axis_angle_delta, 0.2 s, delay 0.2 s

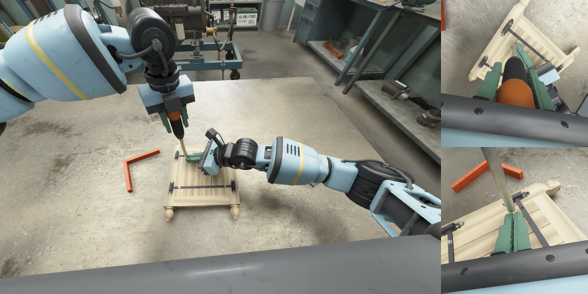R 520 74 805, 31 83 -46, 94 -34 0, 2. L 525 86 965, 0 0 -100, 37 -93 -1, 37. Base. Head -5 52. Camera 200 -7 1270, 61 -5 -79, -9 -100 0

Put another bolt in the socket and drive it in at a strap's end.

right position: 0.0 -0.1 -0.3; rotation: -0.86 0.51 -0.04 0.4; gripper: 0.0
left position: 0.1 0.0 -0.1; rotation: 0.01 -0.02 1.00 5.1; gripper: 0.0
base: 0.0 0.0 0.0
